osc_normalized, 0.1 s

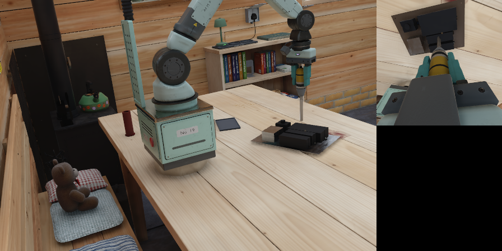R 476 -95 243, -1 1 -100, 44 -90 -1, 36. Camera -417 -1296 622, 32 89 -33, 92 -37 -11

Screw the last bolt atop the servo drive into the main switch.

[0.018, -0.016, -0.001, -0.007, -0.007, 0.000, 1.00]
